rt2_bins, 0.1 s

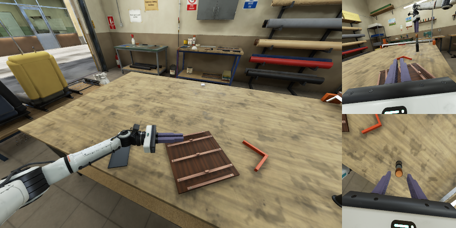R 432 -644 1024, 1 0 -100, 34 -94 0, 56. L 511 41 916, 25 -97 -3, -97 -25 0, 9. Base. Camera 154 17 1341, 77 15 -62, 20 -98 0

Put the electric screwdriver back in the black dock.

0 128 128 129 128 128 128 143 128 128 128 128 128 128 236 128 128 128
